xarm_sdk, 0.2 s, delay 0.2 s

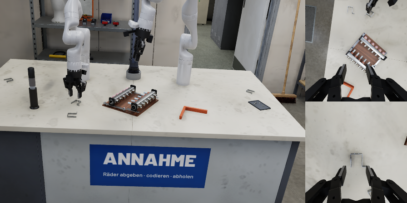R 438 -315 821, 0 0 -100, 44 90 0, 48. L 480 7 1065, 4 -20 -98, -98 -18 0, 48. Camera 2093 -18 1566, -90 7 -42, 4 100 7
right.set_servo_cartesian([437.5, -314.8, 821.0, -179.8, -0.1, 153.9])
right.set_gripper_position(481)
left.set_servo_cartesian([480.0, 6.7, 1065.4, -179.8, -12.0, -79.8])
left.set_gripper_position(476)

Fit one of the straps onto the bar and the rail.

right.set_servo_cartesian([437.6, -314.8, 816.3, -179.9, 0.3, 153.7])
left.set_servo_cartesian([499.0, 21.0, 1098.5, -179.8, -21.1, -89.1])
